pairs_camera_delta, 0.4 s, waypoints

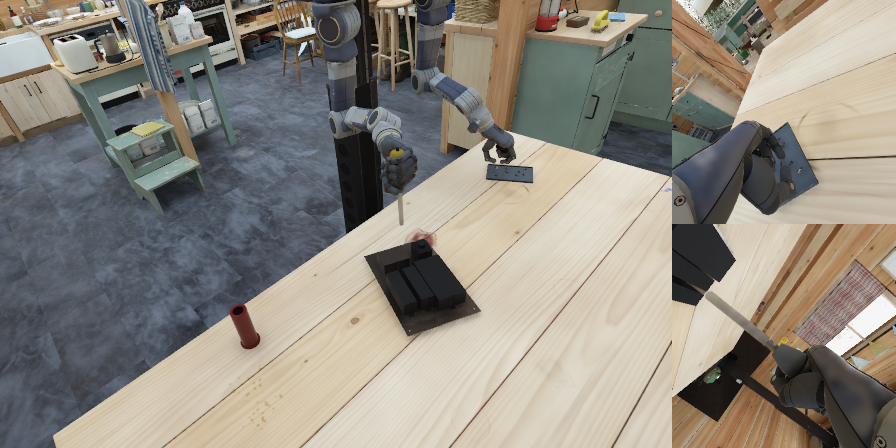R 107 -82 882, -54 62 -56, 84 33 -44, 0, tips 35 65 102, 20 37 73, 5 34 71, -9 29 66, -20 30 67. L 543 -202 1352, 12 77 63, -93 -13 34, 3, tips 18 -34 106, 18 -60 108, 6 -43 74, -10 -40 66, -22 -39 59. Base. Camera 1562, -12 -77 -62

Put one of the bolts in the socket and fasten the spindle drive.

R: position x=+0 y=-1 z=+0 rotation rx=-0.1 ry=+0.2 rz=-0.1 thumb thumb_x=-2 thumb_y=+5 thumb_z=-3 index index_x=-1 index_y=+5 index_z=-21 middle middle_x=-1 middle_y=+9 middle_z=-13 ring ring_x=-2 ring_y=+14 ring_z=-8 little little_x=-1 little_y=+8 little_z=-22 | L: position x=+7 y=+44 z=+34 rotation rx=-0.8 ry=-4.4 rz=-3.8 grip=-1 thumb thumb_x=+0 thumb_y=+0 thumb_z=-1 index index_x=+0 index_y=+0 index_z=+0 middle middle_x=+0 middle_y=+0 middle_z=+0 ring ring_x=+0 ring_y=+0 ring_z=+0 little little_x=+0 little_y=+0 little_z=+0 | base forward=+0 left=+0 turn_left=+0.0
